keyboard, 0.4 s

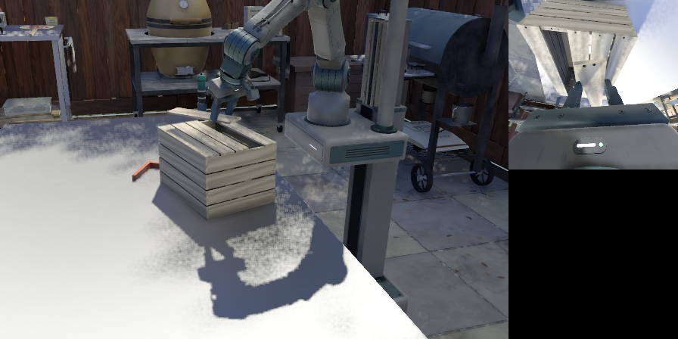R -81 379 1336, -25 87 42, -74 11 -67, 42. Base. Camera 662, 1 37 93, 100 -2 0

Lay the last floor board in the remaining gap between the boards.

> d49 f53 s8 i1 e6 j7 x10
